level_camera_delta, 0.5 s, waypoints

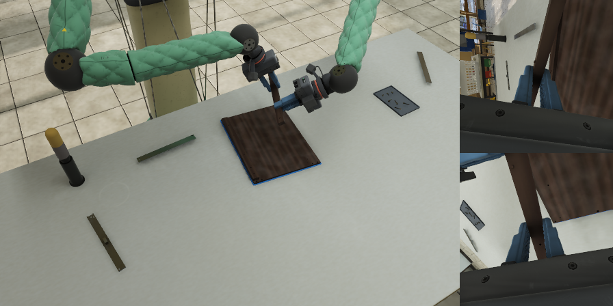R 137 802 982, 49 87 3, -87 49 -5, 20. L 149 807 883, -87 50 -5, 50 87 2, 12. Base. Camera 966, -1 76 65, 100 1 0

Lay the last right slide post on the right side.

R500500500500500500481 L503499500500500500524 B500500500
